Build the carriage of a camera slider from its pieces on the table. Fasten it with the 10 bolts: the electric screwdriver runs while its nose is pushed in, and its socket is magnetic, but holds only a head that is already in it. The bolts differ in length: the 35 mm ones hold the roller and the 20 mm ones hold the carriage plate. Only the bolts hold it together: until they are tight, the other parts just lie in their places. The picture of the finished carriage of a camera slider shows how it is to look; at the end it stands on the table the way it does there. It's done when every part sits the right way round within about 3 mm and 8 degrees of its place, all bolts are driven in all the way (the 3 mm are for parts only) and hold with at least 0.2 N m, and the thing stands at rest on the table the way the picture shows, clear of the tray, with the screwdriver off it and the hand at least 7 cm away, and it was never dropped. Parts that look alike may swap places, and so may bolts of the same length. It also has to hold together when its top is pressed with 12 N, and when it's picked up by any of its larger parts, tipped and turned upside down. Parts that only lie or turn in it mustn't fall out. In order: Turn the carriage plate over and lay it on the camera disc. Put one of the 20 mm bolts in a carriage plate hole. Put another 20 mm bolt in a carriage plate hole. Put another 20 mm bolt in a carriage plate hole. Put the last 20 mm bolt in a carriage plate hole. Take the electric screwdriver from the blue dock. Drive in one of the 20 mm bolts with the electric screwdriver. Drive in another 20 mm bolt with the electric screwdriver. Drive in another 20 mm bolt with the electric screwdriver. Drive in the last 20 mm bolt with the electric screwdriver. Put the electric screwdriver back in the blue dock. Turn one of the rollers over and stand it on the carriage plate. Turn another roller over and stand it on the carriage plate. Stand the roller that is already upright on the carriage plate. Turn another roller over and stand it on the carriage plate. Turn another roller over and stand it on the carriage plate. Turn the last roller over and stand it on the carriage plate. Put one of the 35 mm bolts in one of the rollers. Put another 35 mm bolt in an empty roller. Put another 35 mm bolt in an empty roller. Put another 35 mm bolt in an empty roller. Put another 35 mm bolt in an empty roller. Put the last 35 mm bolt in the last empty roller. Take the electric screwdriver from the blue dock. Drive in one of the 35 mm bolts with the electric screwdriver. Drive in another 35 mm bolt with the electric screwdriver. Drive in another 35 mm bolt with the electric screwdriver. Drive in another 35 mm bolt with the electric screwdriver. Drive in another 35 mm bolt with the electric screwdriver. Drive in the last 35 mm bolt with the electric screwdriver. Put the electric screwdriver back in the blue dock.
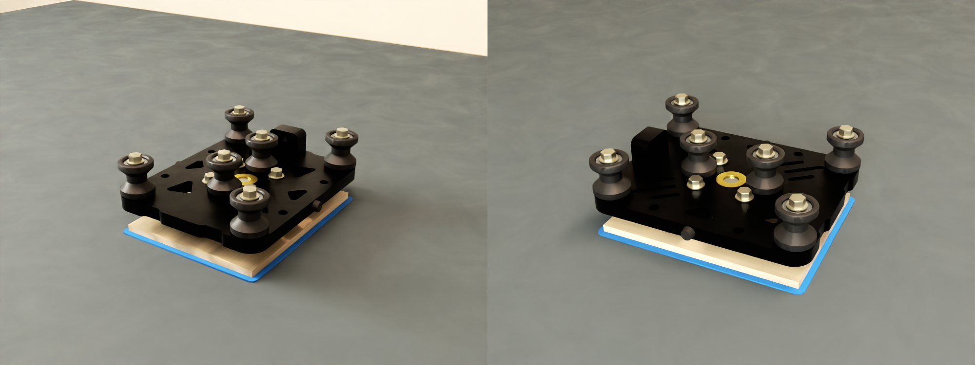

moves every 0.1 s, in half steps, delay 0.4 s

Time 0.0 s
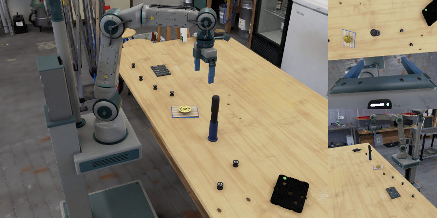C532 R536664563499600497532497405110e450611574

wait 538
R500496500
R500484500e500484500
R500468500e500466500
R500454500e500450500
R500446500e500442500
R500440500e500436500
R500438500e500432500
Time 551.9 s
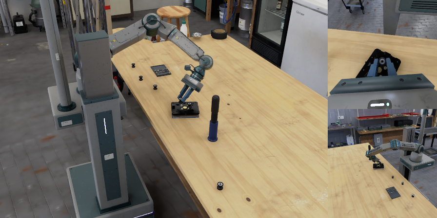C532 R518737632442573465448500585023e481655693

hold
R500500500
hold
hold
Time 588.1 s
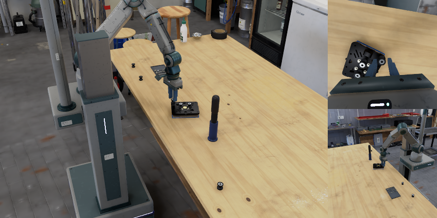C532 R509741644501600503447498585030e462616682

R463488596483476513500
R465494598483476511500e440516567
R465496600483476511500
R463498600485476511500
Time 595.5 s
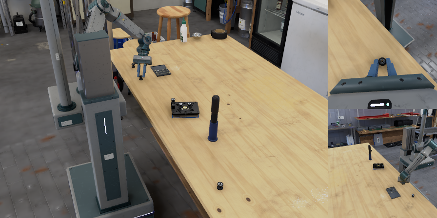C532 R463749727487583446403501524023e408643734

R531476472528496500500
R536482470534496500500
R538488470536496500500
R540490468536496500500
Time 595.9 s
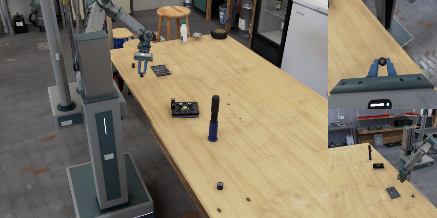C532 R465743725487587453403498524023e409635730

R538494466536496500500
R538496466538496498500
R538498466538496498500
R540498466538496498500
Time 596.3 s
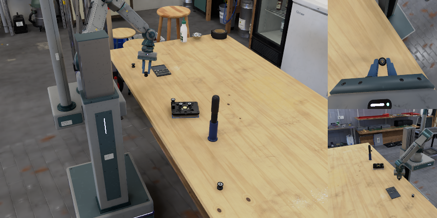C532 R473740719487596474402492520023e416622720

R540496466536496500500
R538498466536496498500
R538500468538496498500
R538502468538496498500
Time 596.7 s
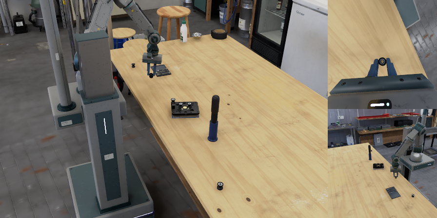C532 R481740712489599500402489514023e428612706

R540504468538496496500
R538506466536496496500
R538506466536496496500
R538506466538496496500
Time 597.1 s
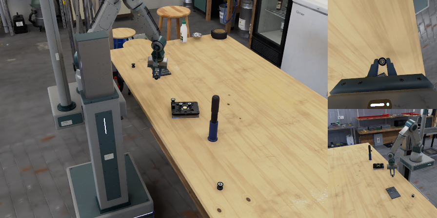C532 R489740705490596526401487508023e443607690

R538508468538496496500
R538512468538496494500
R538516468538496494500
R536518466536498494500e564556432
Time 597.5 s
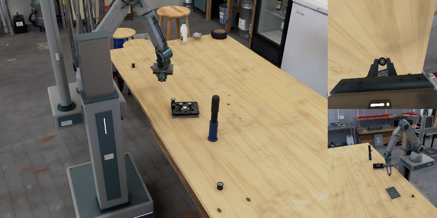C532 R496741700491588546401488503023e457609675

R534520468532498496500
R529522474528498496500
R521524483520498497500
R513524489512500497500
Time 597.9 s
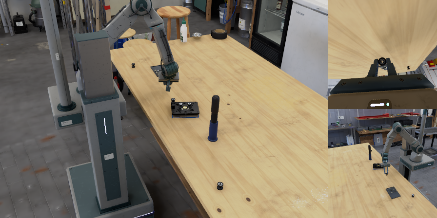C532 R504743693492573568400492497023e471618662

R506524494506500498500
R502520498
R500514500
R498508500
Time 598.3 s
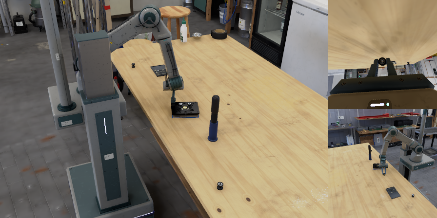C532 R511748688493557582400495494023e481629652

hold
hold
hold
hold
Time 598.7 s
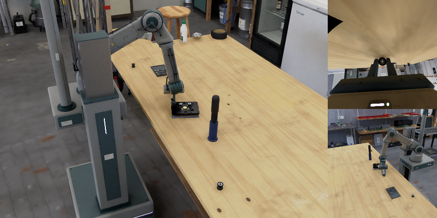C532 R511752687493556583400496494023e484634650

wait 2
R500500500500500502514
R500500500500500502511
R500500500500500500500
hold
R500500500498500500500
R500500500494500500500
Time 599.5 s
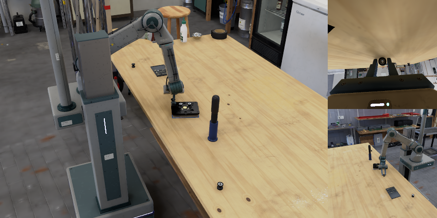C532 R511752687493556583400496494027e485634650

R500500500488500499500
R500500500480500497500
R500500500474500497500
R500500502468500500500
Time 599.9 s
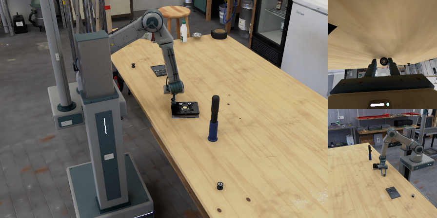C532 R511752687493556582400495494034e485634650

R498500502464500500500
R498500502462500498500
R500500502462500496500
R500500502462500498500
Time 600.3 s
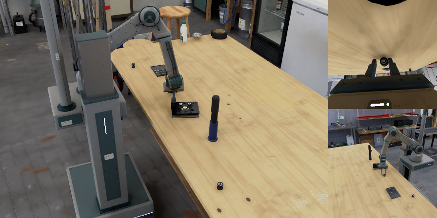C532 R511752687494566574400496495034e481629655

R500500502462500498500
R500500502464500498500
R500500502464500498500
R500500502462500498500
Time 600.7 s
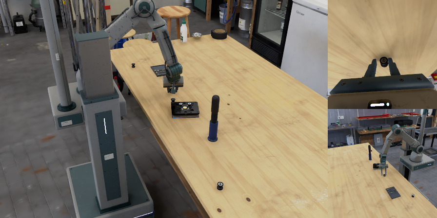C532 R511752687495585552400496496034e474622667

R500500502462498498500
R500500502462498498500
R500502500462500498500
R500500502462500496500
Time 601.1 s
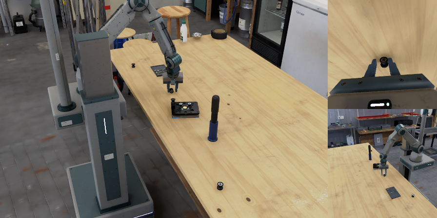C532 R511752687496596528400496497034e466619680

R498502500462500496500
R500500502464500498500
R500502502464500498500
R500502502462500498500
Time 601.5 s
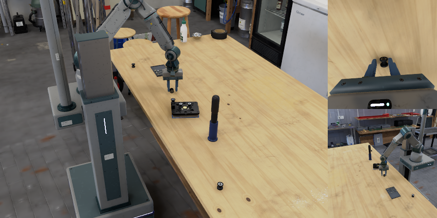C532 R511752687497600501400497498034e456623698

R498502502462500498500
R500500500462500498500
R500500500462500498500
R500500502462500498500
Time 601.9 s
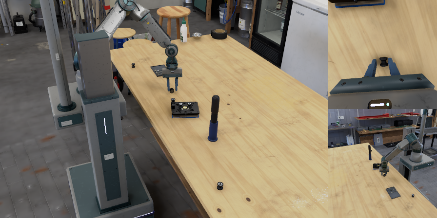C532 R511752687499598479400498498034e446633716

R500500502464500496500
R500500500468500498500
R498500500476500499500
R500500500484500499500
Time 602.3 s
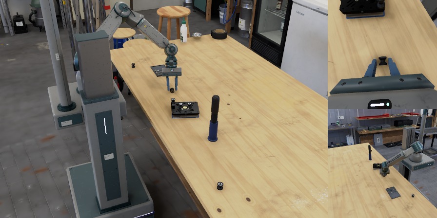C532 R511752688500588453400499499034e437648729

R500500502490500499500
R500500500
hold
hold
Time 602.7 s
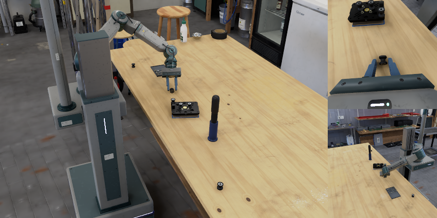C532 R511751688501575433400501499034e432662735

hold
hold
hold
hold
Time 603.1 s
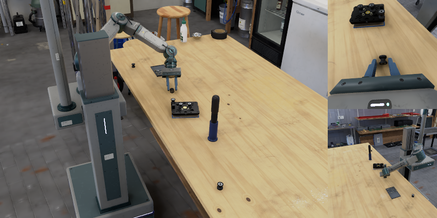C532 R511751688502572431400501499034e431665736

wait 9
R498500498
hold
R498500498
R498500500
R498500500500498500467
hold
hold
hold
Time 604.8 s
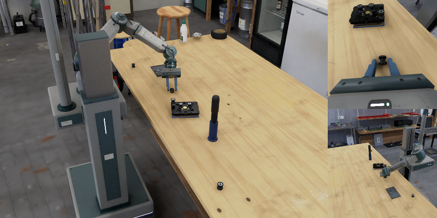C532 R511752688502572431400501499034e431664736

hold
hold
hold
hold
hold
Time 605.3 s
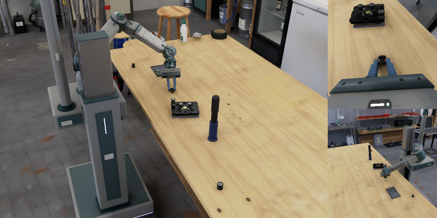C532 R511752688502572431400501498023e430664737

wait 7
R500494500
R500486500
R500476498502500500500
R502470494504500502500
R507464488510498503500
R513464483518496507500
R519466475527492509500
R522472469533490510500
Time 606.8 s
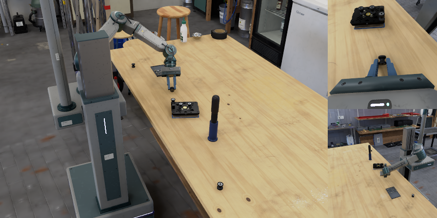C532 R511749688502573431400501498023e430662736

R524476467535490512500
R526480467537492512500
R526484467537492512500
R526486465537490512500
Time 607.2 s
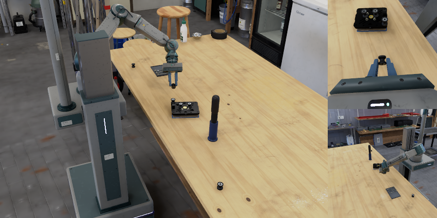C532 R513742684501581441400497494023e434650731

R526486465537490512500
R526486465537490512500
R526488465537490512500
R526490467537490512500
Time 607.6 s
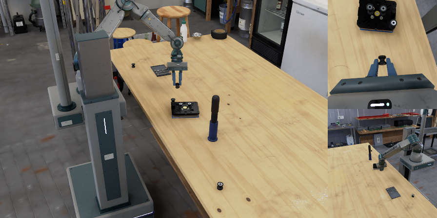C532 R518739679497592460401492487023e446633716

R526492465537490512500
R526492465537490512500
R526494465537492512500
R524496465537492512500
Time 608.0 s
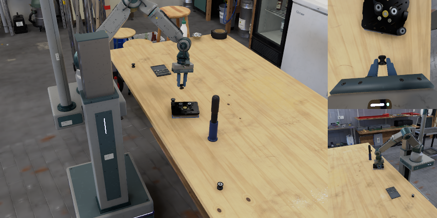C532 R523736672491598485403488477023e458623696

R524496465537490512500
R526496465537490512500
R526500465537490512500
R526502465537490512500
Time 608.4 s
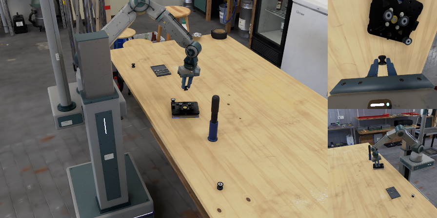C532 R529734664481597512407487466023e469622678

R524504467537492512500
R524508467535492512500
R520516471531492510500
R515522477524494507500
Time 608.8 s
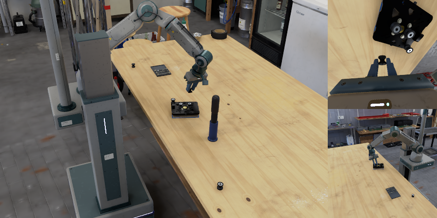C532 R534734657471589535411489456023e480629662

R509528485516496505500
R506530492510498503500
R502526498
R500518500
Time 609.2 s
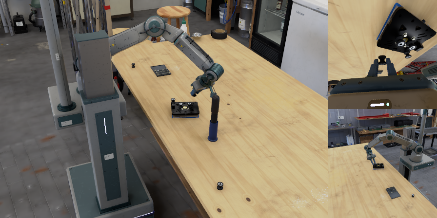C532 R539736651461575553415493448023e489643647

R500510500
hold
hold
hold
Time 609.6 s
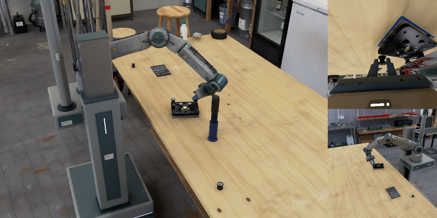C532 R541741649458569559416495446023e493652641

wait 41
R500504502
R500506502
R500506502
hold
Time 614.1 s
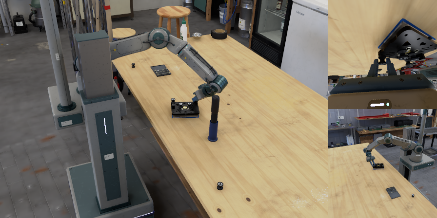C532 R541743649458569559416495446023e493652641

hold
R498500500
hold
hold
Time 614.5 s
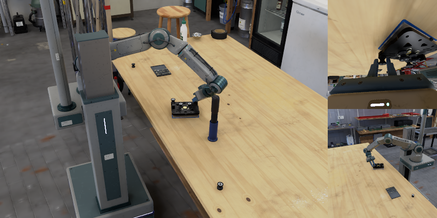C532 R541744649458569559416495446023e493653641

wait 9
R500500500500500500514
R500500500500500500507
hold
hold
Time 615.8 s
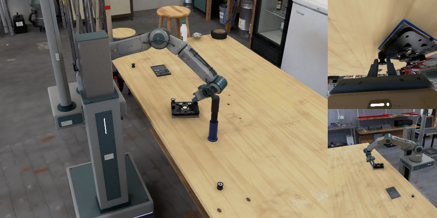C532 R540744649458569559416495446023e493653641

hold
hold
hold
hold
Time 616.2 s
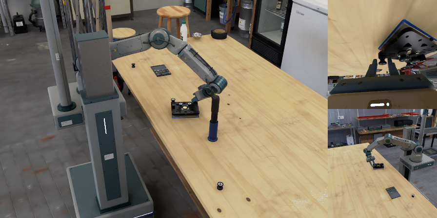C532 R540744649458569559416495446030e493653641

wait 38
R500496500
R500490500
R500482498
R498474494498500498500
R493470484496500498500
R482468467492502496500
R473472447488502495500
R462478428481502491500
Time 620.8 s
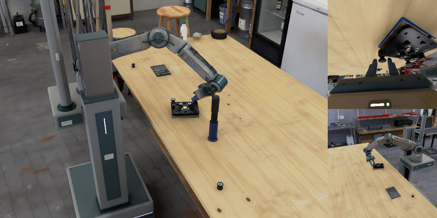C532 R541742649458569559416495446030e493652641

R457486416477502489500
R455488408475504489500
R457490404475504489504
R463492402475502487500
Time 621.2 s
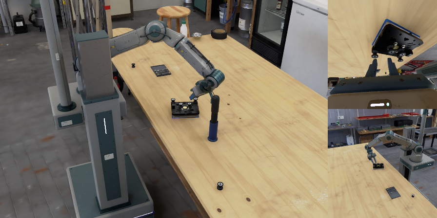C532 R536735640462575554415495447030e490644641

R473494401473502487500
R480496399471504488500
R486500397471504488500
R492500394471504488500
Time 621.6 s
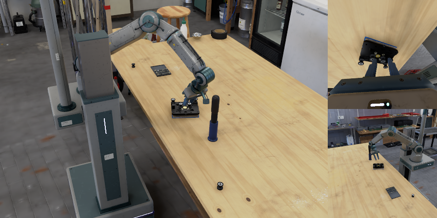C532 R527733621470586541413493451034e484633640

R494500394471504486500
R494500394471504486500
R496500394471504486504
R502502394471504486500
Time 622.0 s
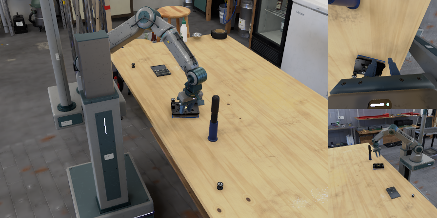C532 R524733599479595524411492454034e480628638

R508504395469504486500
R512504395469504488497
R518506395471504488500
R520508395471504486500
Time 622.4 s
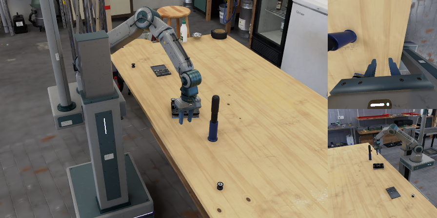C532 R523732577489599505409492459038e479627634

R522506395471504484500
R524504399471504486500
R526506398471504486500
R531510400471504486500
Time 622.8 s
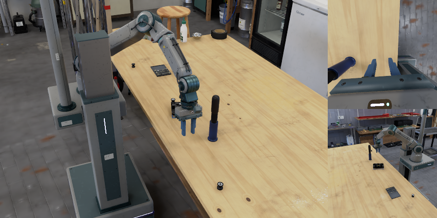C532 R525733557497599487408492462035e481631629

R537512404471504486500
R547514409473504487500
R553514411473504487500
R559514413475502487500
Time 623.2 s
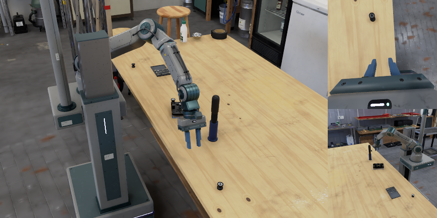C532 R530734535506594467406495466035e483638623

R560516419475502487500
R556520425477502487500
R549526437481502489500
R538528454486502493500
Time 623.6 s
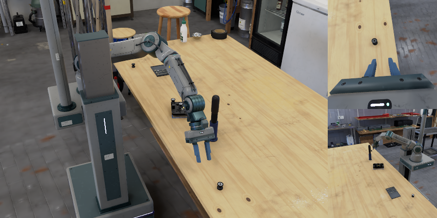C532 R541737513514584447405497470035e487651615

R527526473492502494500
R515520489496500496500
R504514496
hold
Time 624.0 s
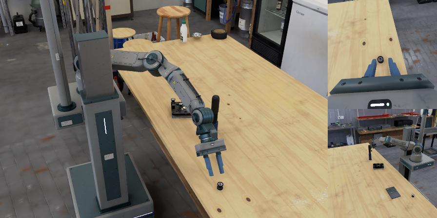C532 R551740498519574436404500472035e488669607

hold
hold
hold
hold
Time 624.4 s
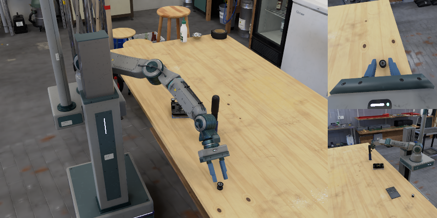C532 R554744495520572433404501473035e487678603

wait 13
R500502500
R500506500
R500510500
R502514500
R502518498
R500522498
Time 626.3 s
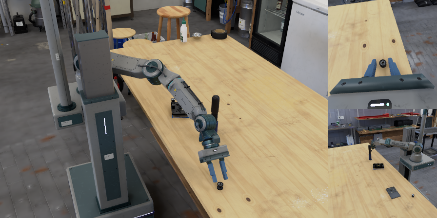C532 R554744495520572433404501472035e487678603

R498520498
R498512500
R500506500
hold
